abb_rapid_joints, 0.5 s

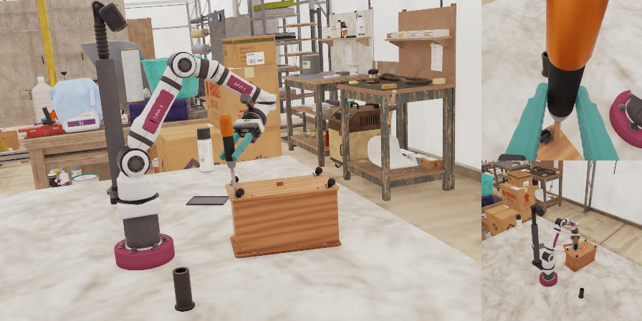R joints -6 28 97 -86 139 -82, 255 -98 293, -65 -59 -48, -66 75 -3, 29. Camera -60 -1504 608, 23 95 -22, 96 -25 -8
MoveAbsJ [-6.3,27.7,96.5,-86.1,139.3,-82.0], vmax, fine, tool0;
g_MoveTo 29.1;

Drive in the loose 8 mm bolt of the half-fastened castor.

MoveAbsJ [-6.2,27.2,95.5,-88.0,141.7,-85.0], vmax, fine, tool0;
g_MoveTo 0.4;
